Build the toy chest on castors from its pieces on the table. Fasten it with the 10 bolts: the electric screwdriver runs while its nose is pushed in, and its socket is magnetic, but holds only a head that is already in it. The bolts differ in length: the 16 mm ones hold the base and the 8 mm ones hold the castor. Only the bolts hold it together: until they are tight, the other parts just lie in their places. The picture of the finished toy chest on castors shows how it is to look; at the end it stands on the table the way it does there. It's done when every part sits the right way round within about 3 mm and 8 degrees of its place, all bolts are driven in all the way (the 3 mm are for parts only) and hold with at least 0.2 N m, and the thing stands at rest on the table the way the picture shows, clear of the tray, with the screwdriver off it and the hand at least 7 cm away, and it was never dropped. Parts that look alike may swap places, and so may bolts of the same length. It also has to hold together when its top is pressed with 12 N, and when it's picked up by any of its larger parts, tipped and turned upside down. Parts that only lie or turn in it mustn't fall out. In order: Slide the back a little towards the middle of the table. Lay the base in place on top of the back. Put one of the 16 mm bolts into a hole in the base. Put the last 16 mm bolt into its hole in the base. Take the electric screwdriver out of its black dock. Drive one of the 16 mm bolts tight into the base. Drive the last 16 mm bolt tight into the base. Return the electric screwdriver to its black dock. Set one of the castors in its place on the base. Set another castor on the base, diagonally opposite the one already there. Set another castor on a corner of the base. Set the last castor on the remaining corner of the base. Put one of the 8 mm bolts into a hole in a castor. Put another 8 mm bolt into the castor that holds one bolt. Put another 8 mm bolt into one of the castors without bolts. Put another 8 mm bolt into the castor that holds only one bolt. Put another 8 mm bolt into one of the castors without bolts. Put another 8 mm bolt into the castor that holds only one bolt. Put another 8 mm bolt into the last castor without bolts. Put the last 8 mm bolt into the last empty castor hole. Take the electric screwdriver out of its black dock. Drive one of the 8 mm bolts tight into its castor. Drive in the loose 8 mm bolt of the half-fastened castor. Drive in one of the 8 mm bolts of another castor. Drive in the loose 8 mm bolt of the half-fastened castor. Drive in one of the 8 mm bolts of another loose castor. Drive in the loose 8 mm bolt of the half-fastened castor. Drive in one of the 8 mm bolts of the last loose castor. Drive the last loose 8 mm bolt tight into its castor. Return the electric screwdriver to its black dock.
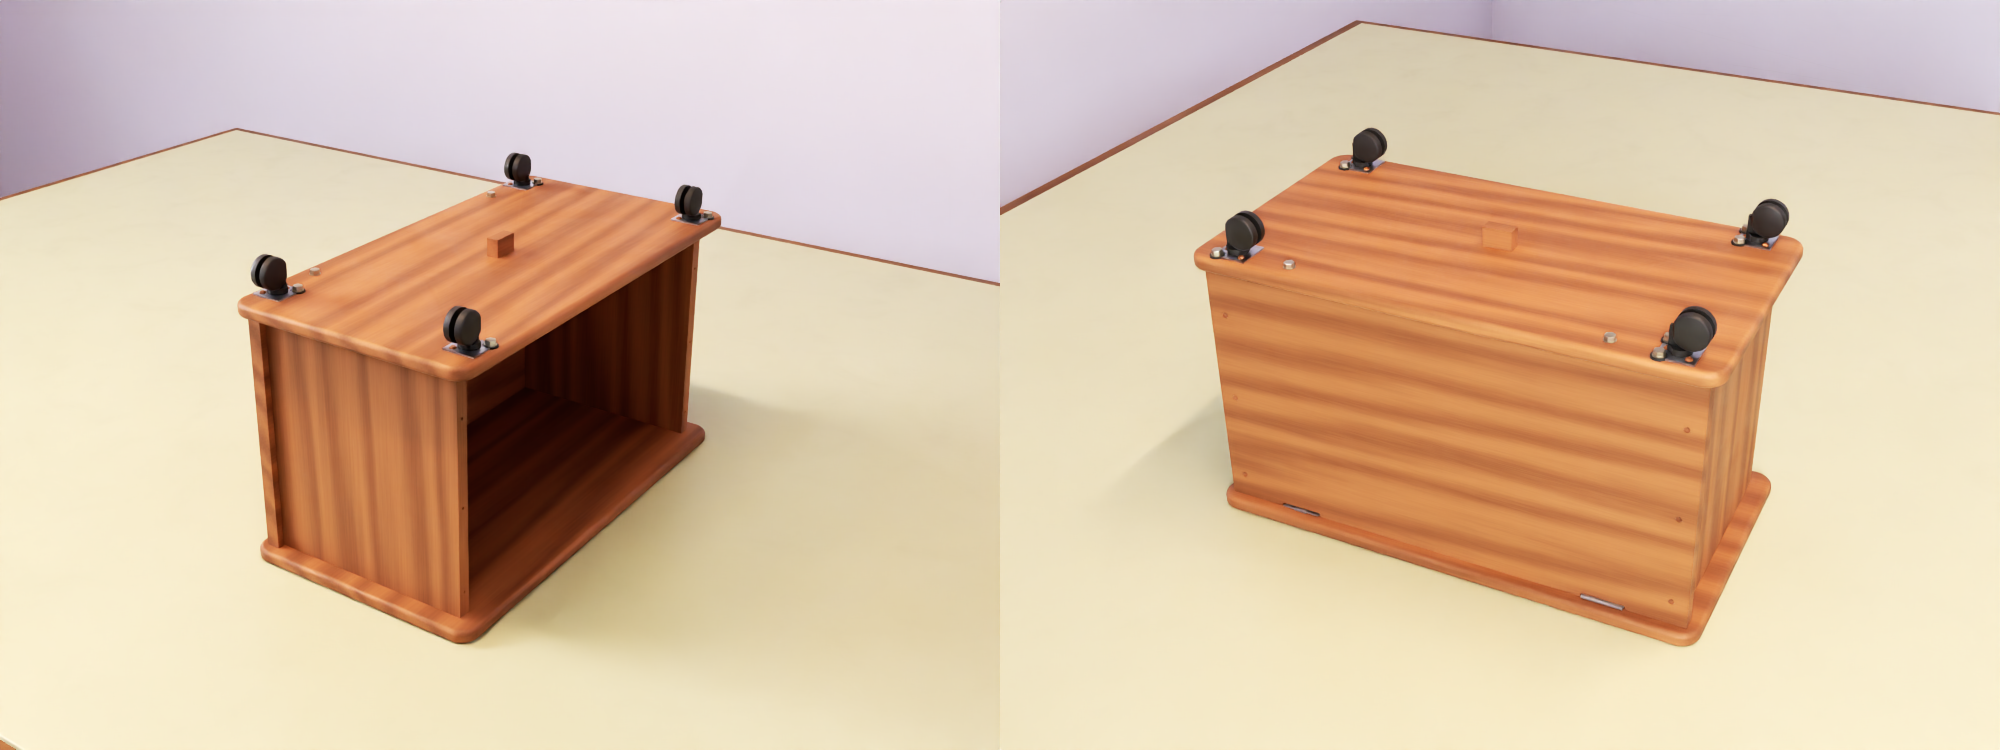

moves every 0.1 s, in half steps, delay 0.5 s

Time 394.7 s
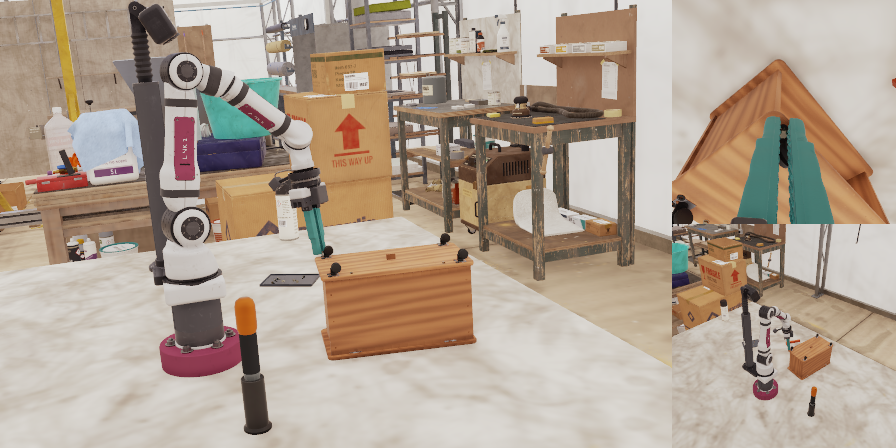C513 R484608646512599491563499577006

hold
hold
hold
R500504500
hold
R500506500
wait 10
R500504500
R500502500
R500502500500500500500
R500502500499500498500
hold
R502502499499500498500
R502504499
R500504500
R500502500
hold
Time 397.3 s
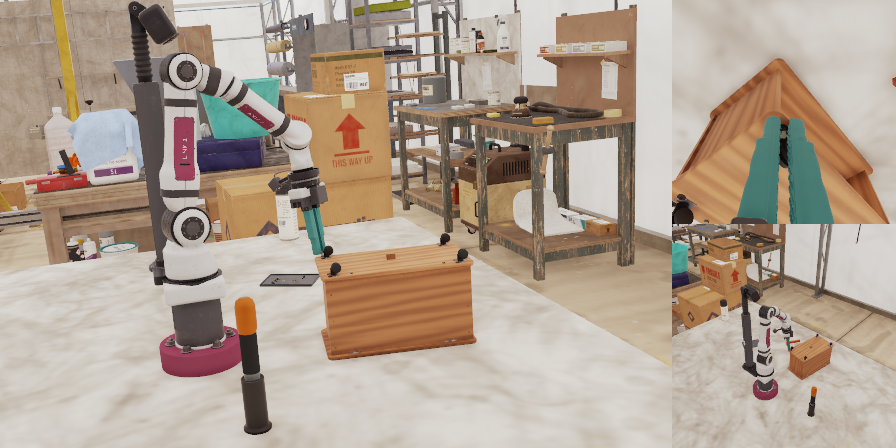C513 R484608646513599491563499577006

R500500500
hold
hold
hold
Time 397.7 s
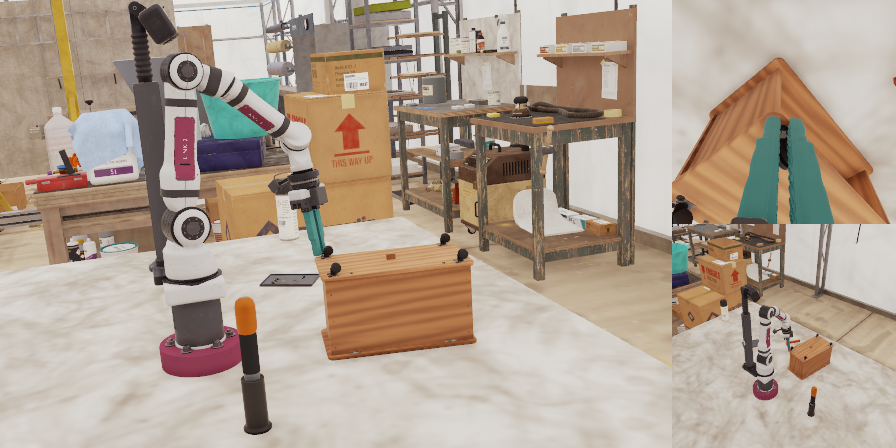C513 R484608646513599490563499577006

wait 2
R500502500
hold
R500502500
R500502500
hold
R500502500
hold
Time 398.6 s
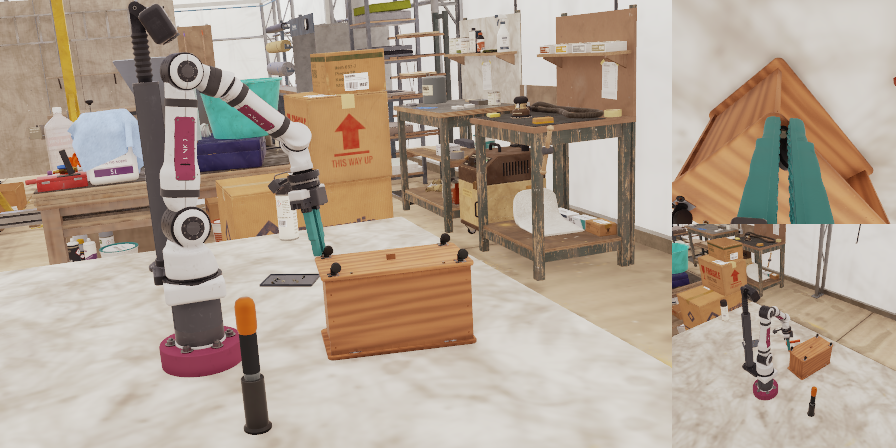C513 R484608646513599490563499577006

hold
hold
hold
hold
R500502500500500500514
R500502500500500500509
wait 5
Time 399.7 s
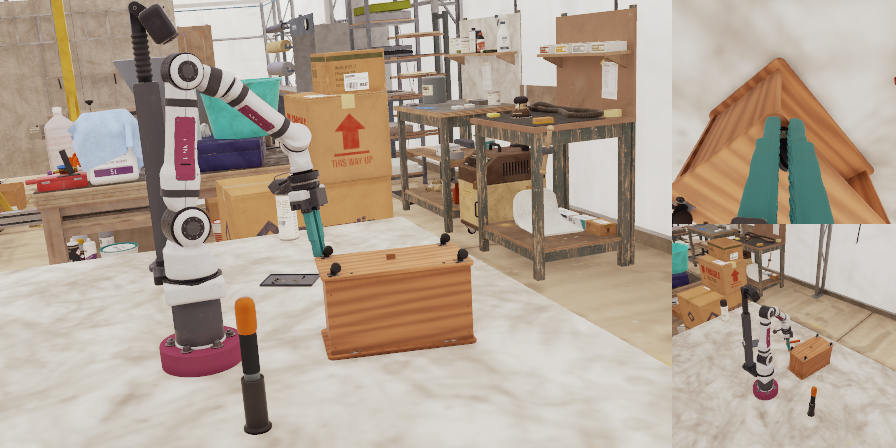C513 R484609646513599490564499577007

hold
hold
hold
hold
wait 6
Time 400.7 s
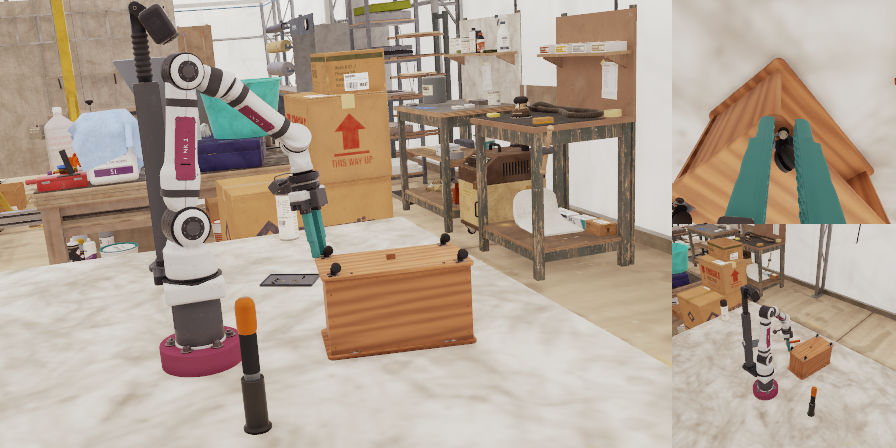C513 R484609646513599490564499577015

hold
hold
hold
hold
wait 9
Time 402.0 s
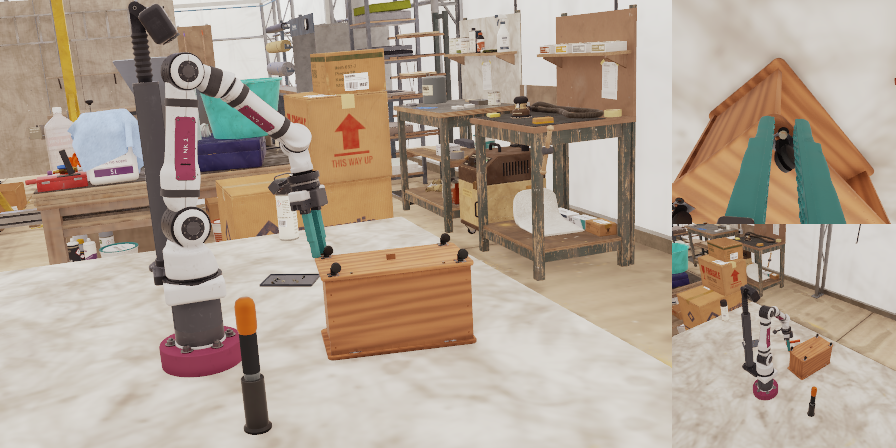C513 R484609646513599490564499577015

hold
hold
hold
hold
hold
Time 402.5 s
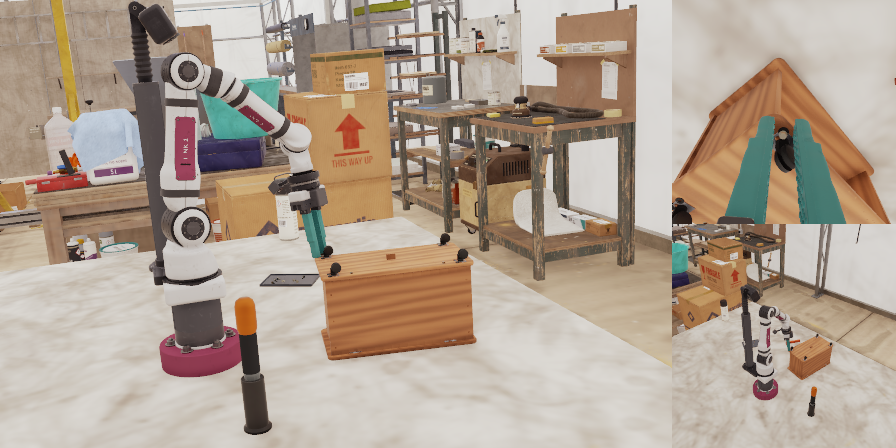C513 R484609646513599490564499577015

hold
hold
hold
hold
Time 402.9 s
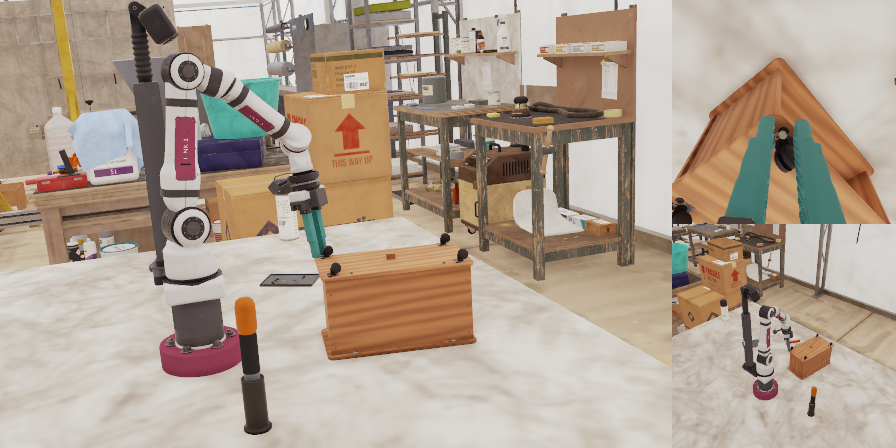C513 R484609646513599490564499577015

hold
hold
hold
hold
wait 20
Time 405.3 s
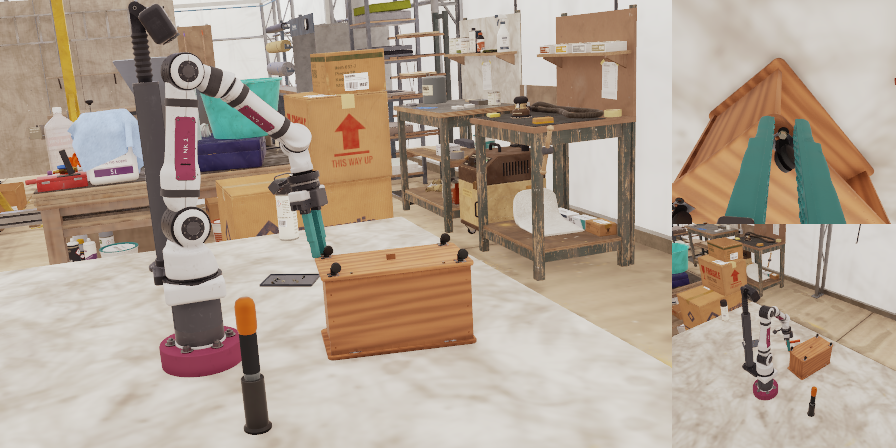C513 R484609646513599490564499577015

hold
hold
hold
hold
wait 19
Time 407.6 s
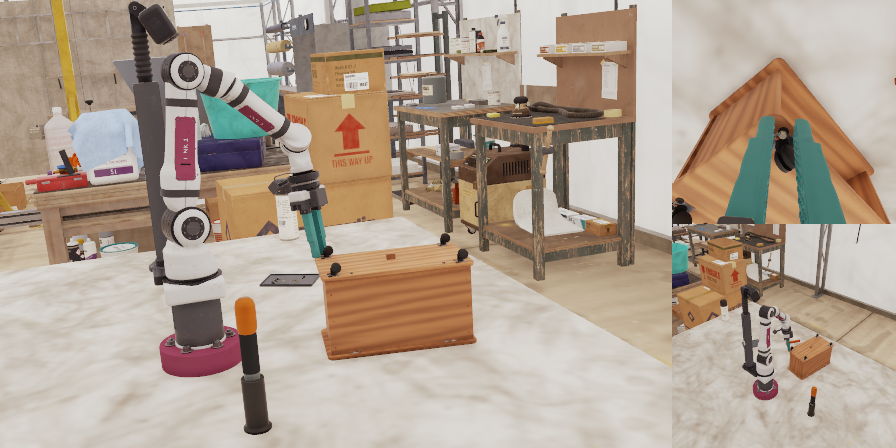C513 R484609646513599490564499577015

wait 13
R500498500
R500496500
R500492500
R498484501
R497476502
R496470505499500503500
R494466509503500508500
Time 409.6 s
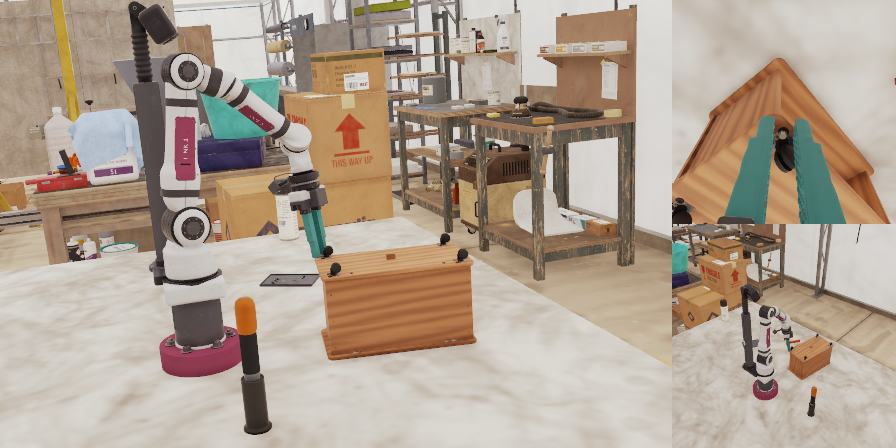C513 R484609646513599490564499577015

R489464519507500514500
R482468531513500523504
R477472544518498534500
R474476558523498542500
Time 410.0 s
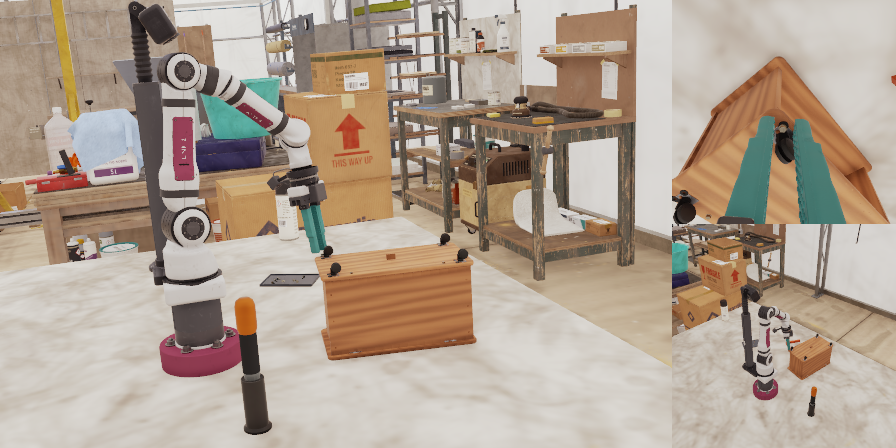C513 R484606646513599490564499577015

R470482573531500549500
R467486583534504554500
R465486588537506555500
R466486593539510554500
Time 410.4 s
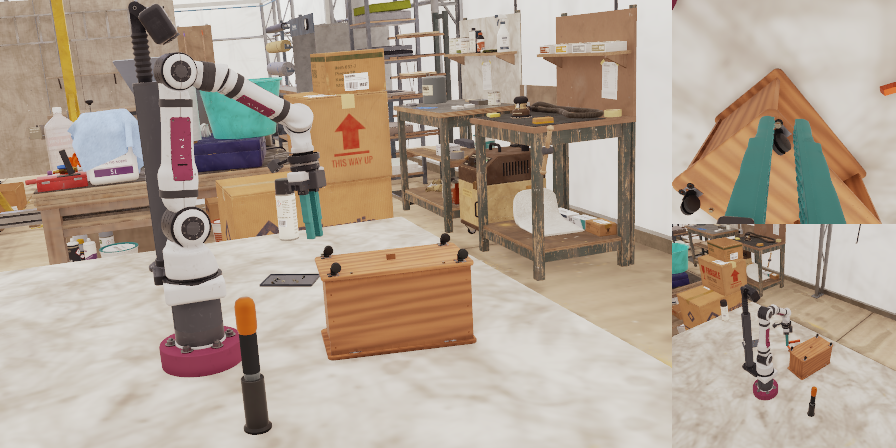C513 R481599650504600495564502577017

R468490599537514552500
R470496602536520550500
R473502607537526548500
R474506609537532545505
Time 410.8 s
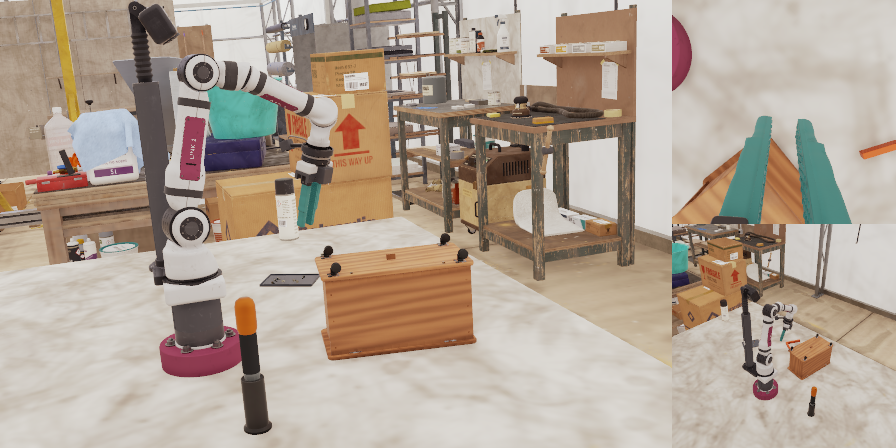C513 R475594664471595513562508578019

R477514609537536540500
R481522607532542534503
R484532602526546528500
R488540593521548524500
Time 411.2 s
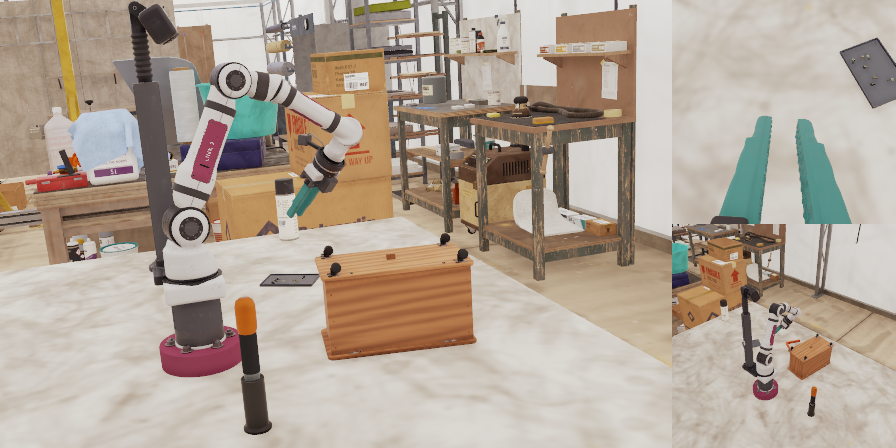C513 R467592684443572538565512575019

R491548583517550518500
R491556573509552510500
R494564562503552505500
R497572553500550500500
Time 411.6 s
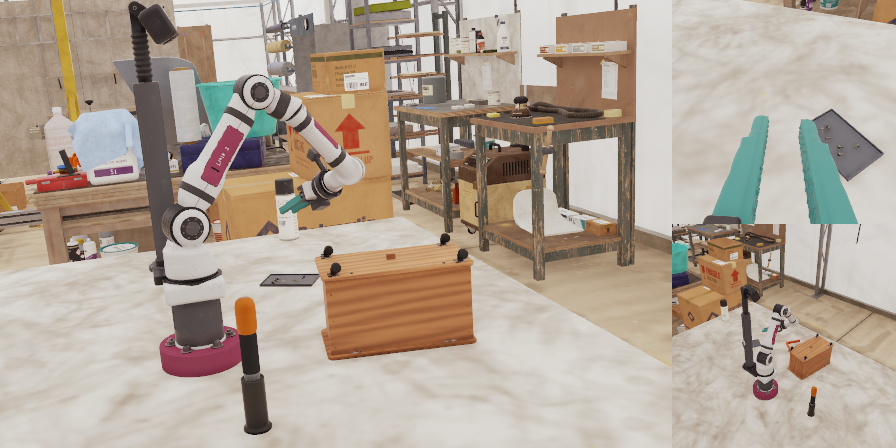C513 R462594705437545563575516564024

R499580544495550496500
R499586537490550492500
R499592527485548488500
R503598519484546487500
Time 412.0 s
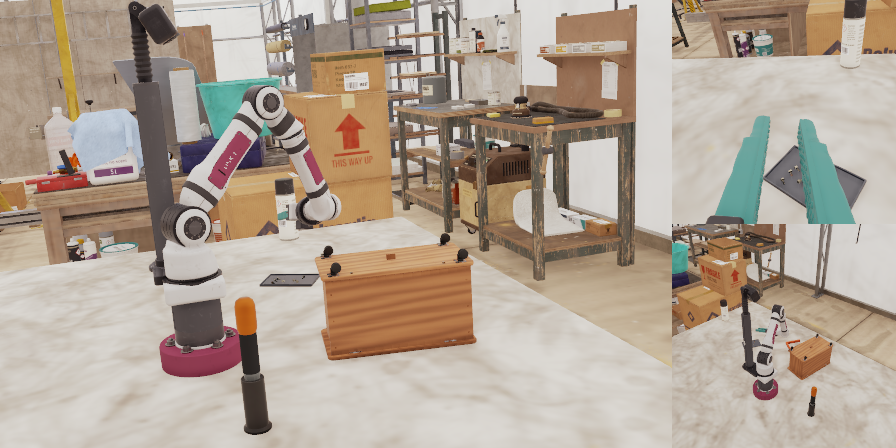C513 R460603726460525588591521535022

R506600513483542485500
R506594506483536485500
R504580499485528488500
R503562498487520492500
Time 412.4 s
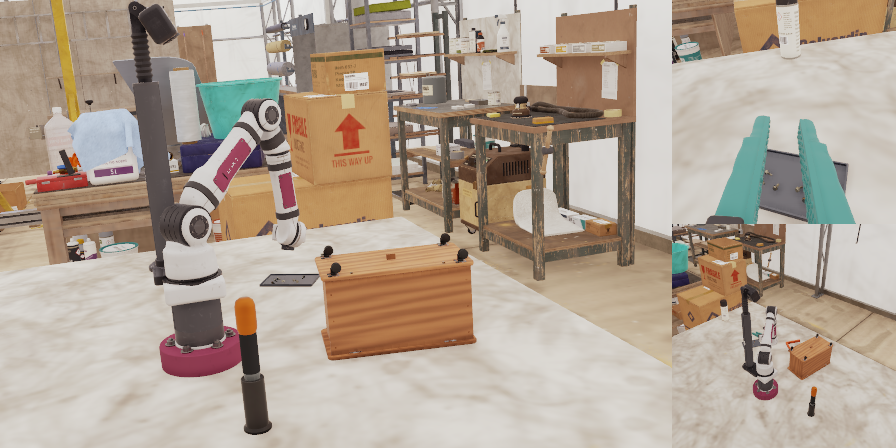C513 R460618736493526596598520502022

R501540497491512494500
R499524498
hold
hold
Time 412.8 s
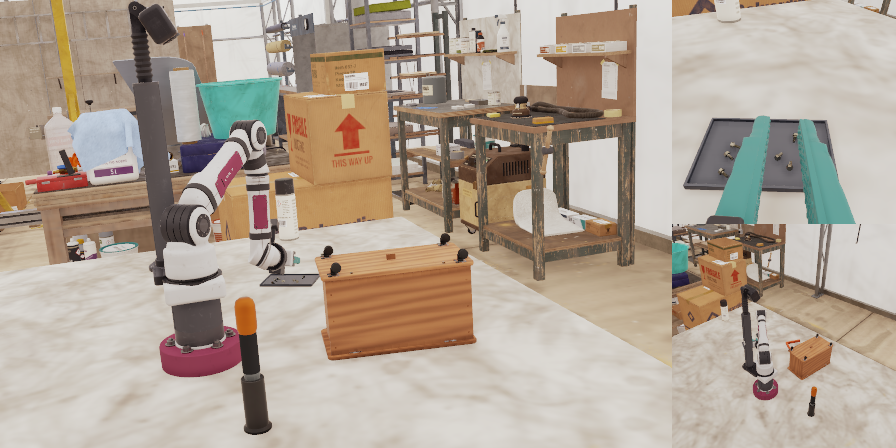C513 R461637740523535591596509473022

hold
hold
hold
hold
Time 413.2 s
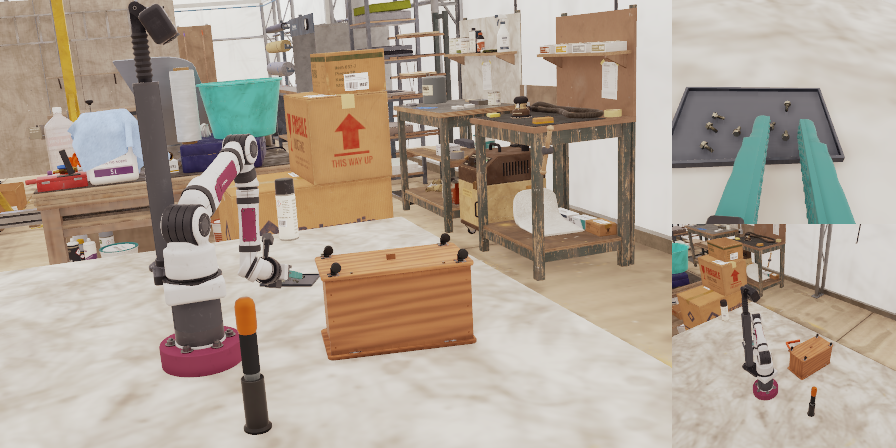C513 R462647740533539586593503463022

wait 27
R498498501502496503500
R497494502506492508500
R496490505510486518500
R496484505511478524500
R494478506514470532500
R490476507516462538500
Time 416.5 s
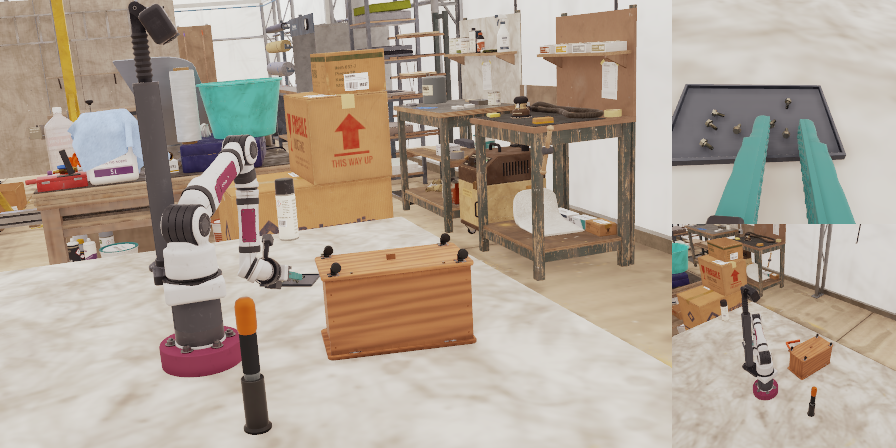C513 R462647740533539586593503463022

R487476506514456542500
R488476503507450543500
R488476501501446540500
R489478498496446537500
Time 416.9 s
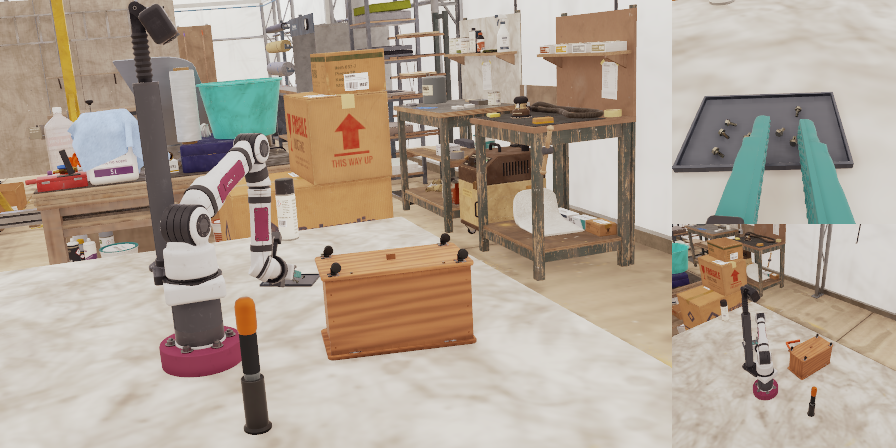C513 R461644741517536592595518475022

R489482498488444532500
R489486498479444526500
R492490496472444516500
R494494492468448510500
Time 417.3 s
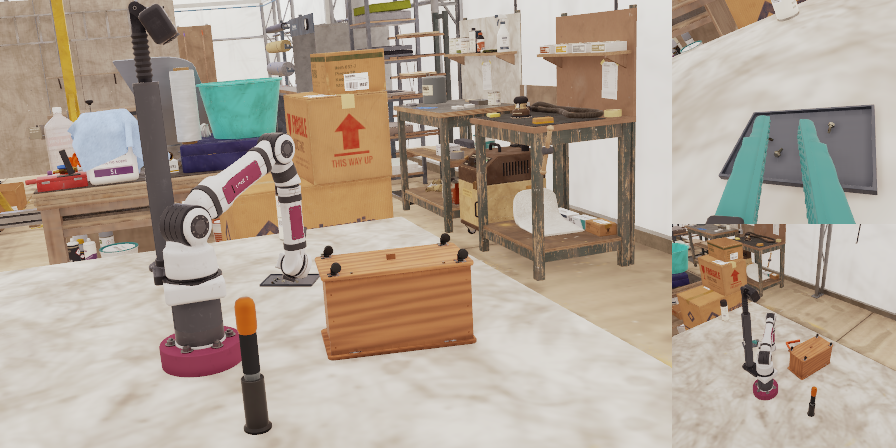C513 R458639742478529593588546507022

R497498492461452500500
R500502493457456490500
R503506493456462477500
R506512494457468469500
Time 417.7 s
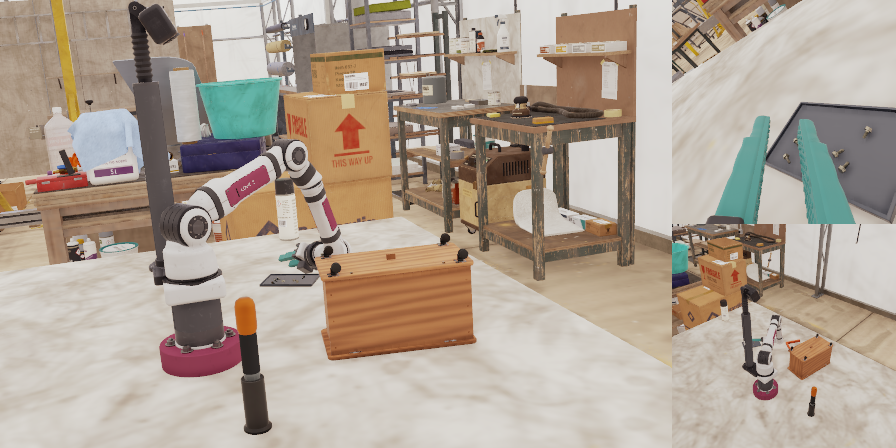C513 R455636741439529574569565531022

R507514496459476460500
R511518498462484454500
R514518500466490446500
R517520500473496441500
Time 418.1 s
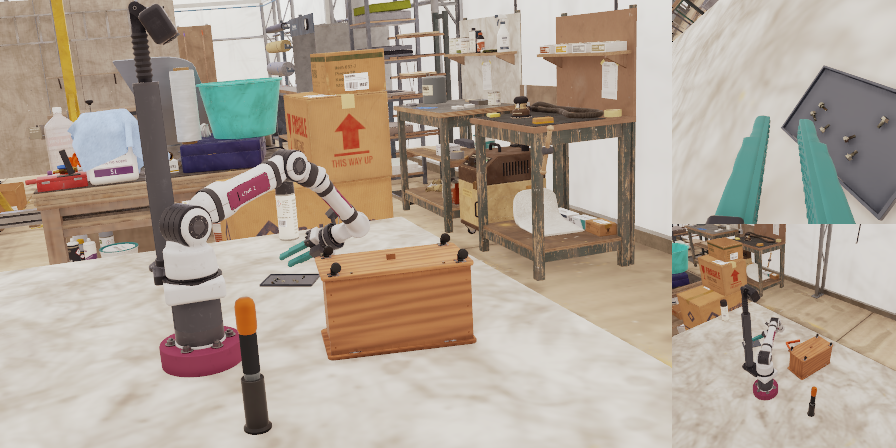C513 R455636739420547539559574533022

R518520502480504439500
R518520502485508438500
R517522503490510442500
R515522504495510450500
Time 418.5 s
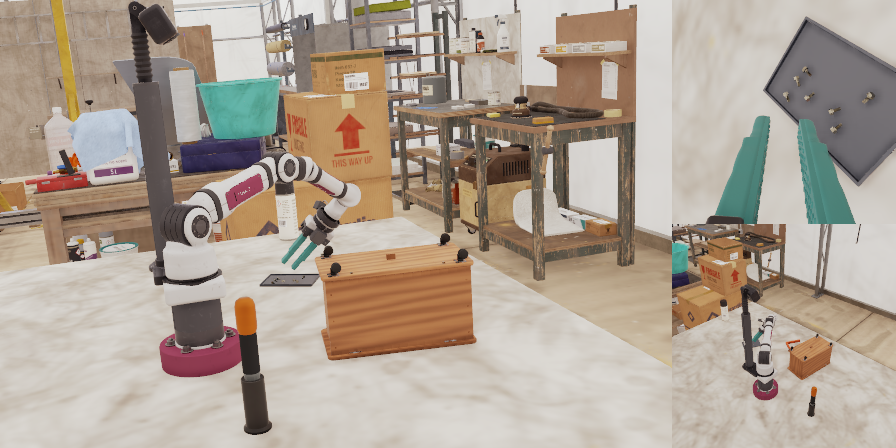C513 R457639738435576509575562523022

R512520504499508460500
R509516503500506471500
R506512501500504483500
R503508501502502492500
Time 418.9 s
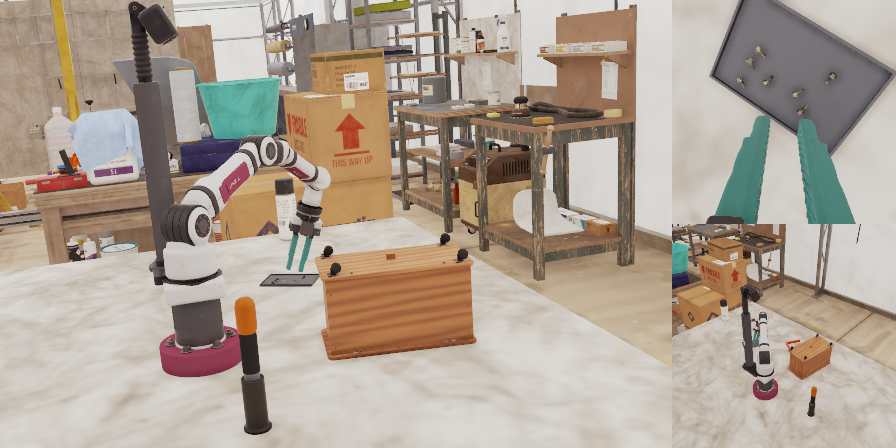C513 R461643738468595499593532515022

hold
hold
hold
hold
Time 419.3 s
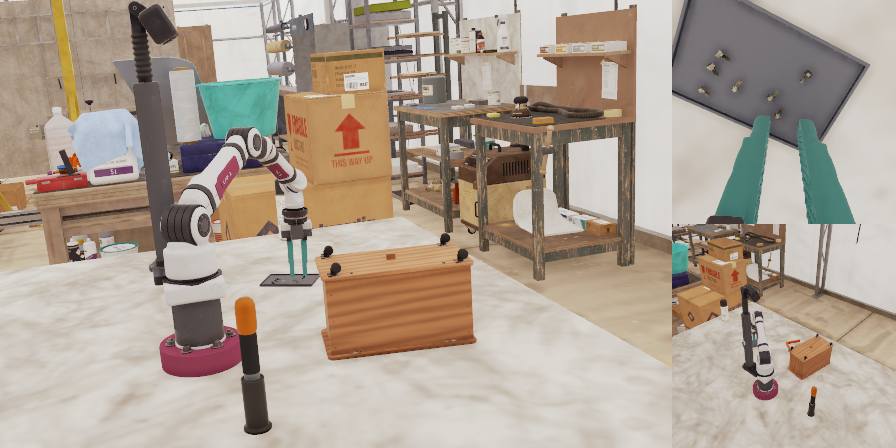C513 R464647739498600498600502509022

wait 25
R500500500500500500503
R498502501500502500500
R496504501500502500495
R496506501500504500500
R496508501500504500489
R496510501500504500500
R494510499500504500500
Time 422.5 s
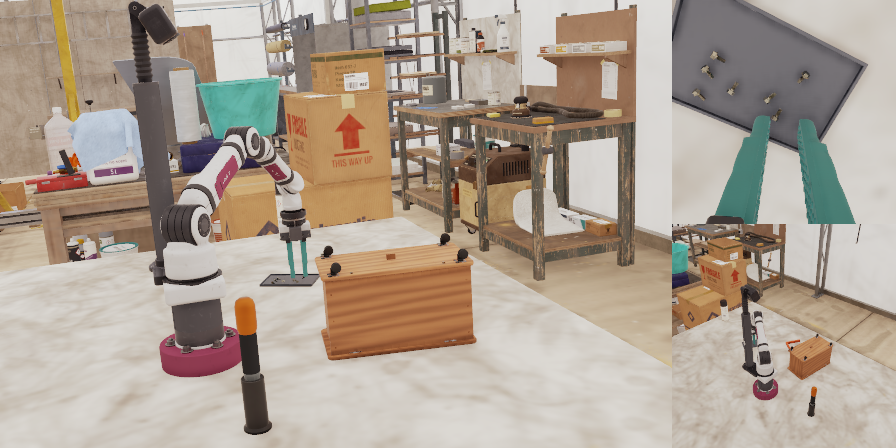C513 R465648739500600499600500508022

R496512501
R498512501
R500510500
R500506500500500500503
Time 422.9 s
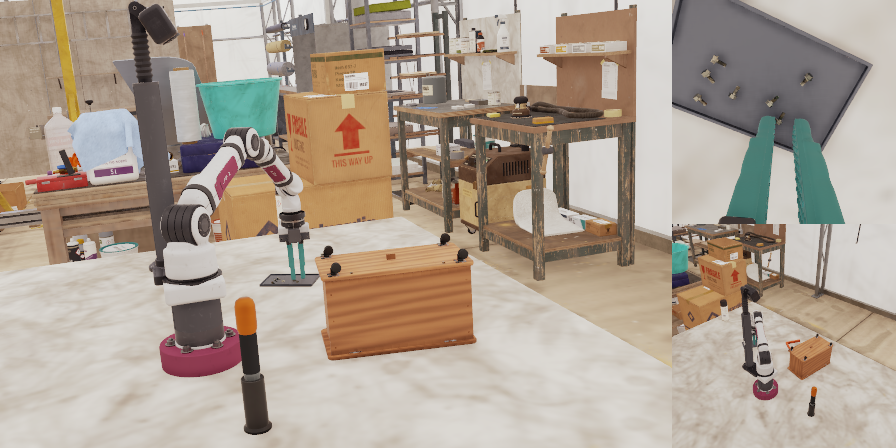C513 R464649739500600499600500506014

hold
R500502500
R500502500500500500483
hold
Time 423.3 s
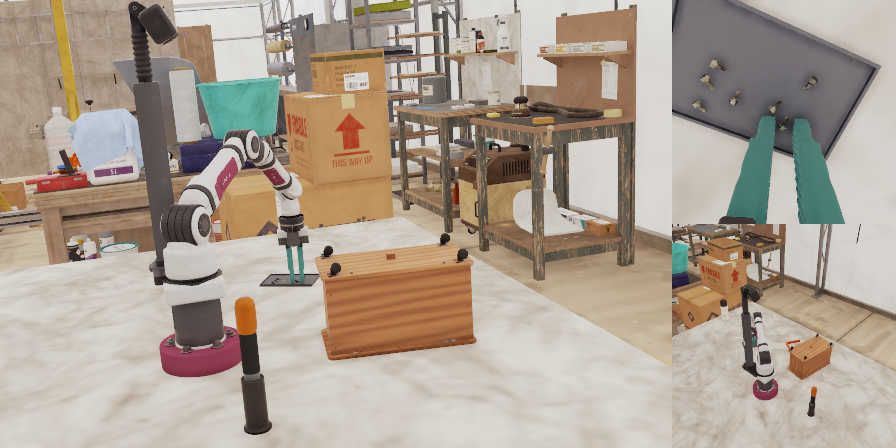C513 R463652739500600499600500504014

hold
hold
R502502499
hold
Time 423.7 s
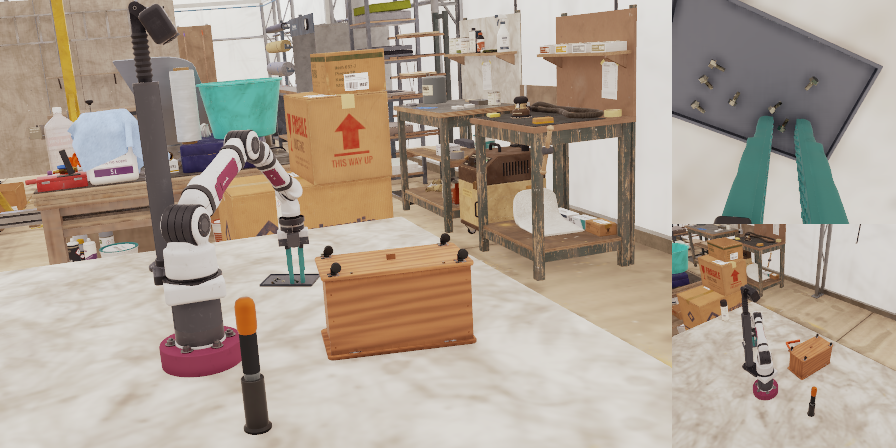C513 R463652739500600499600500504017

hold
hold
hold
hold
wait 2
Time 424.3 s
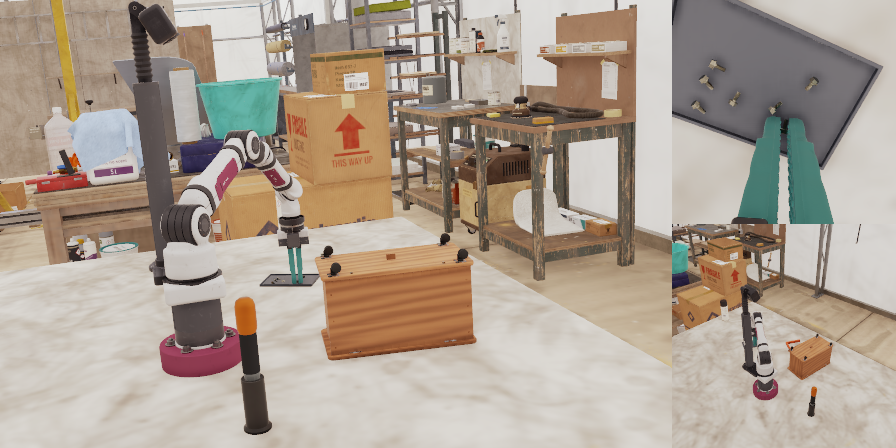C513 R463652739499600499600501504005

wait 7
R500500500
R500496500
R499488498
R498480497500496500500
R499474491500488500500
R500466486500478500500
R499464477500466500500
R499468467497454499500
R499474460497446499500
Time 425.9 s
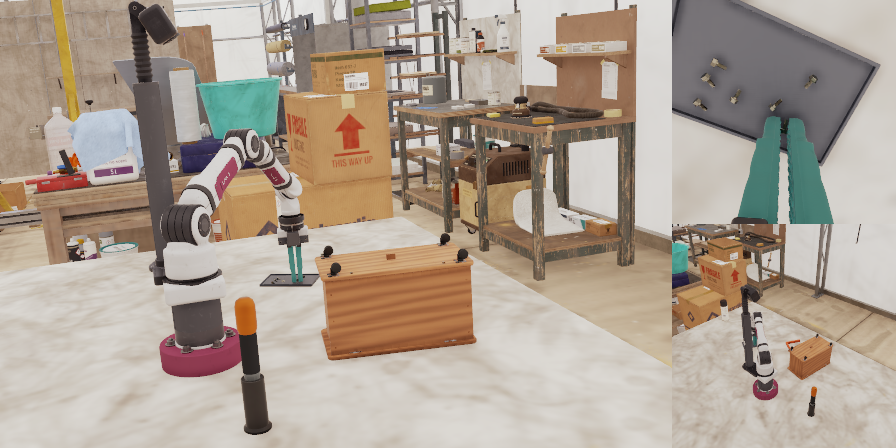C513 R463651739500600499600500504005

R500482457498440501500
R500490454498436501500
R500498454497436499500
R498508453497436499500
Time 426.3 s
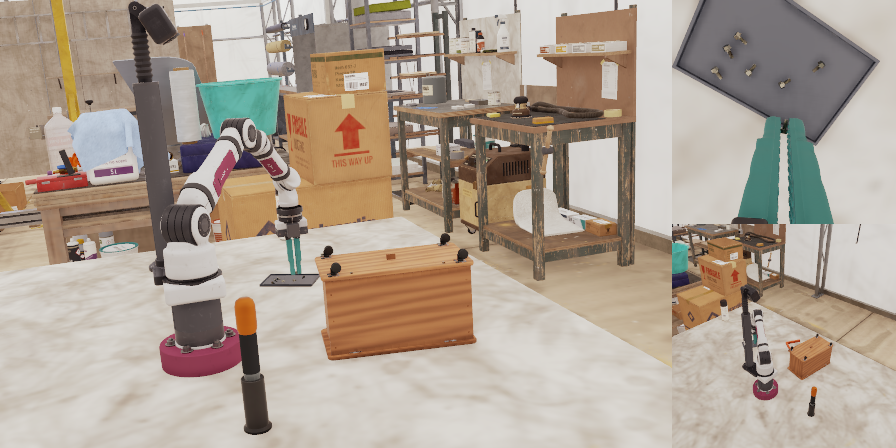C513 R463644736500600500597500523005

R497518456498438501500
R498526461498442501500
R498532468500452500500
R499534474500464500500
